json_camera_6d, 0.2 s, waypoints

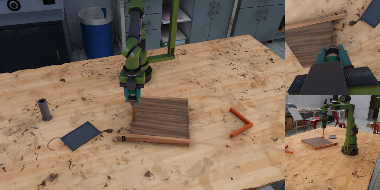R -39 13 1050, 0 77 64, -99 -7 8, 35. Camera 857, 0 -77 -64
{"arm": {"position": [-0.039, 0.013, 1.050], "rotation": [-0.108, 0.635, -0.765, -0.994, -0.070, 0.081], "gripper": 0.035}}

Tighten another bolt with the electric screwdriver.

{"arm": {"position": [-0.040, 0.012, 1.050], "rotation": [-0.107, 0.634, -0.765, -0.994, -0.072, 0.080], "gripper": 0.001}}
